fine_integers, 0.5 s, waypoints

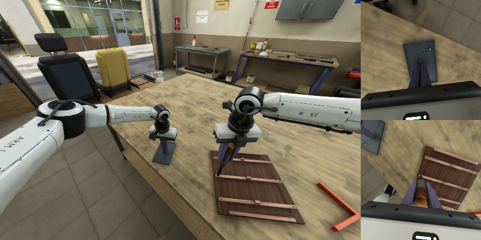R 463 -103 919, 1 1 -100, 25 -97 0, 30. L 553 183 775, 0 0 -100, 2 100 0, 2. Base. Camera 153 17 1334, 77 15 -62, 20 -98 0
46333,-10279,91903,-31125,-3878,-232,3008,55257,18288,77502,238,31393,6,164,0,0,0

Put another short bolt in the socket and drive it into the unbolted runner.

46271,-10389,91315,-31156,-3888,16,31,55204,18290,77334,244,31431,11,0,-3,3,3
